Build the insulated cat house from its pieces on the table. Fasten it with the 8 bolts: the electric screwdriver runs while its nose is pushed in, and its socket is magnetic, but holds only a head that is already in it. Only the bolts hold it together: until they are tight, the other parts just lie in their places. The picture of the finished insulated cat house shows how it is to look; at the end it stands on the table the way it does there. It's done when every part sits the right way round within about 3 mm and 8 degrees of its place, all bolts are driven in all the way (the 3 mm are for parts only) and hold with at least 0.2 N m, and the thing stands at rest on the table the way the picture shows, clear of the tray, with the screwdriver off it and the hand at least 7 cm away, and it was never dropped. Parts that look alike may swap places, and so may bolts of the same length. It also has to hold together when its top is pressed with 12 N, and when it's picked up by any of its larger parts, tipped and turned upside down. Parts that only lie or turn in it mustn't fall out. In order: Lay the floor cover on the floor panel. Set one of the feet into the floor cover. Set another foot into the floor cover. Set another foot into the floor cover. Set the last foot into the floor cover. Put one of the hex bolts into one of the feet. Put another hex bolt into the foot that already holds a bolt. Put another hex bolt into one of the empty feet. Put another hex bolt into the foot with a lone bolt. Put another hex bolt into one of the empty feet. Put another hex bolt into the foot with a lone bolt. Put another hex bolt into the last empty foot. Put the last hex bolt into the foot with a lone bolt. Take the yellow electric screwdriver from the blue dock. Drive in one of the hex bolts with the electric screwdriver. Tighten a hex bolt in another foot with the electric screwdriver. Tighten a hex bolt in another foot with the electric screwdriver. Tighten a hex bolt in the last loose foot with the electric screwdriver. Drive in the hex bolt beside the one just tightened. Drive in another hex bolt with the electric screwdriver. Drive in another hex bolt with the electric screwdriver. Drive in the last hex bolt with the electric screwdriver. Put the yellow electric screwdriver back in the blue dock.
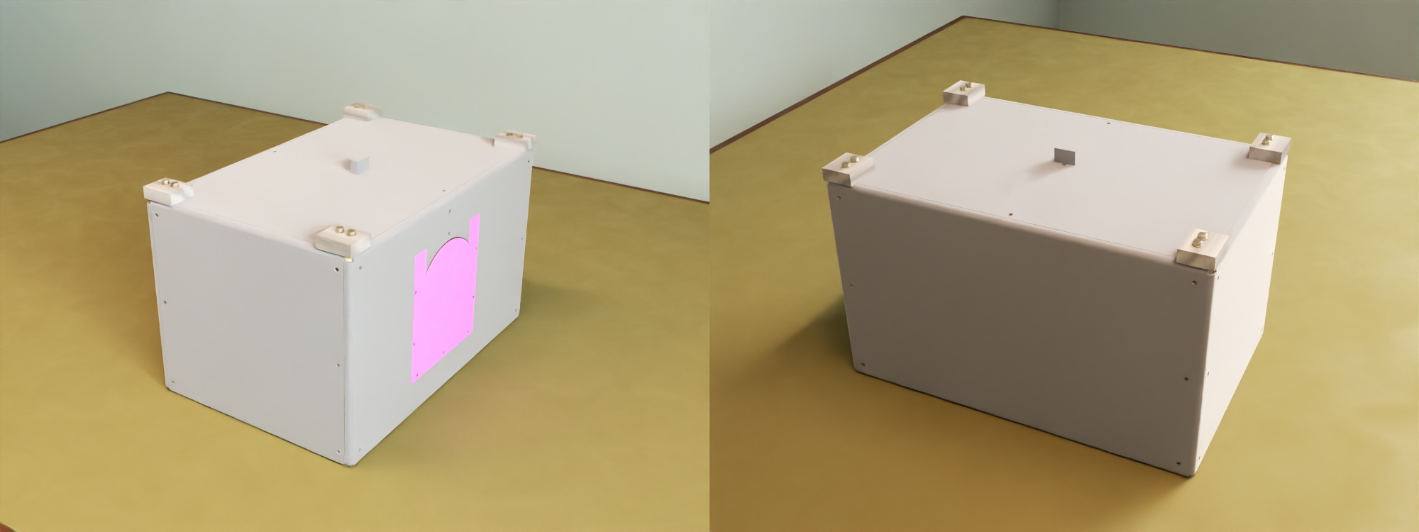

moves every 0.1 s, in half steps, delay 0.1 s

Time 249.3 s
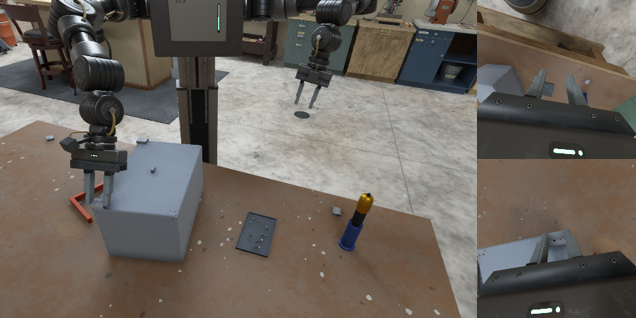C536 R422625365495586450400500508030e392541446 L560604471481597486594514469039e610525528

hold
hold
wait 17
R501504498500498500515
R501504498500498500513
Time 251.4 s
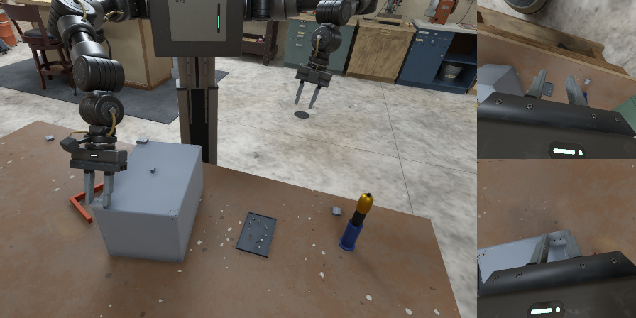C536 R422625365496586450400500508030e392541446 L560604471481597486594514469039e610525528

hold
hold
hold
hold
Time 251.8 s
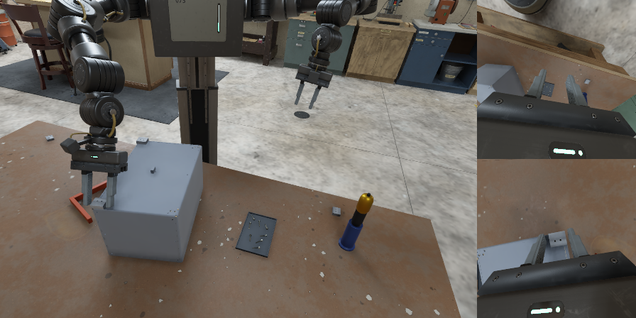C536 R422625365496586450400500508043e393541446 L561604471481597486594514469039e610525528

hold
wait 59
R499498502
R499494502
R500488500
